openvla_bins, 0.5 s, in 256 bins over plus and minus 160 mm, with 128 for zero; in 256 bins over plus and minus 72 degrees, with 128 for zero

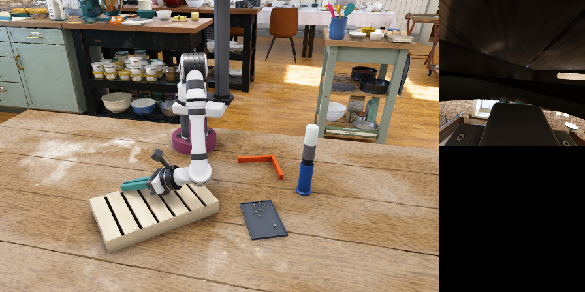R -269 116 979, -90 18 40, -28 47 -83, 6. Camera 1376, 0 -88 -47

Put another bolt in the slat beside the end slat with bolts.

128 128 128 128 128 128 67
